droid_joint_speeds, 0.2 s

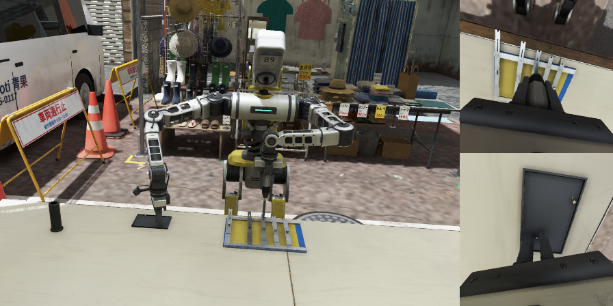R joints 70 64 -101 80 -95 60 90, 428 -418 780, -1 0 -100, -95 -32 1, 13. L joints 85 19 -94 107 -96 85 -94, 363 15 929, -1 0 -100, 3 100 0, 30. Torso joints 435. Base. Camera 1835 -142 1608, -94 0 -34, -2 100 5

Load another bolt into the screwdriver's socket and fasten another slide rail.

[0.08, 0.07, 0.01, 0.23, -0.07, 0.10, 0.17, 0.88, 0.00, 0.00, 0.00, 0.00, 0.00, 0.00, 0.00, 1.00, 0.000, 0.000, 0.000, 0.00]
